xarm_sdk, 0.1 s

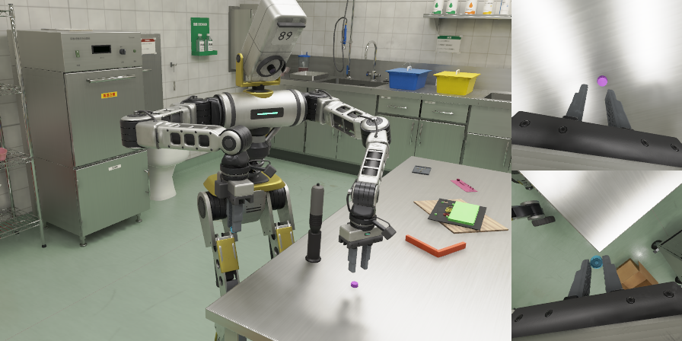R 484 -274 978, 0 -1 -100, 100 0 0, 20. L 543 68 817, 0 1 -100, -1 -100 -1, 30. Base. Camera 1403 -667 1443, -85 42 -31, 43 90 2
right.set_servo_cartesian([484.3, -273.8, 977.9, -179.9, 0.5, 90.3])
right.set_gripper_position(154)
left.set_servo_cartesian([542.6, 67.6, 817.3, -179.6, 0.0, -0.4])
left.set_gripper_position(231)
base.move(0.0, 0.0, 0.0)

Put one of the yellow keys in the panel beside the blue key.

right.set_servo_cartesian([484.2, -273.5, 978.0, -179.9, 0.5, 90.3])
right.set_gripper_position(137)
left.set_servo_cartesian([546.5, 57.6, 806.0, -180.0, -0.3, -0.7])
base.move(0.0, 0.1, 0.0)
